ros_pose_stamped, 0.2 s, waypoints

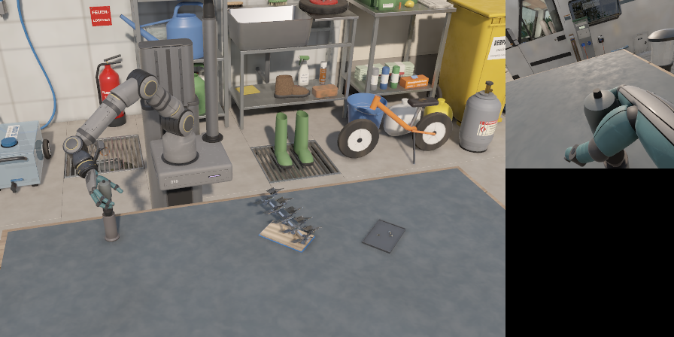R 484 -264 921, 35 77 -54, 88 -46 -9, 55, tips 12 5 105, 18 73 105, 3 73 105. Base. Camera 1892 -239 1843, -82 24 -52, 28 96 1
pose: {position: {x: 0.4845, y: -0.2640, z: 0.9209}, orientation: {x: -0.759, y: -0.437, z: -0.392, w: 0.281}}
gripper: {position: 0.0553}
thumb: {thumb_x: 0.0122, thumb_y: 0.0054, thumb_z: 0.1048}
index: {index_x: 0.0179, index_y: 0.0732, index_z: 0.1054}
middle: {middle_x: 0.0031, middle_y: 0.0735, middle_z: 0.1050}
base: {forward: 0.0000, left: 0.0000, turn_left: 0.000}

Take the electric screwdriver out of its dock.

pose: {position: {x: 0.4817, y: -0.2663, z: 0.9160}, orientation: {x: -0.769, y: -0.448, z: -0.371, w: 0.264}}
thumb: {thumb_x: 0.0122, thumb_y: 0.0052, thumb_z: 0.1048}
index: {index_x: 0.0178, index_y: 0.0735, index_z: 0.1054}
middle: {middle_x: 0.0031, middle_y: 0.0737, middle_z: 0.1050}
